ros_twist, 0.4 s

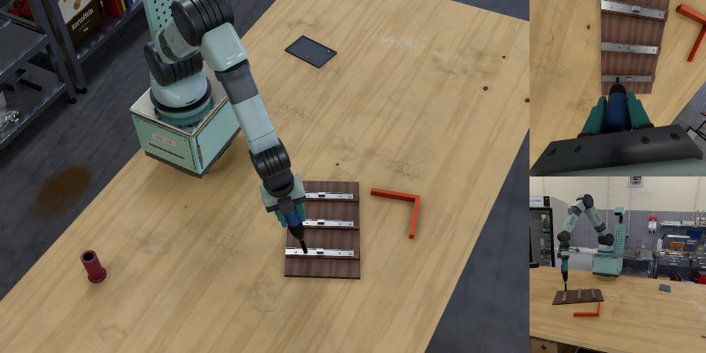R 423 -193 175, 15 11 -98, 75 63 19, 35. Camera 917 -1001 1465, -37 53 -77, 86 51 -6

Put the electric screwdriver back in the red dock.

twist: {linear: {x: -0.061, y: -0.040, z: -0.019}, angular: {x: 0.26, y: -0.40, z: -0.01}}
gripper: {position: 0.000}
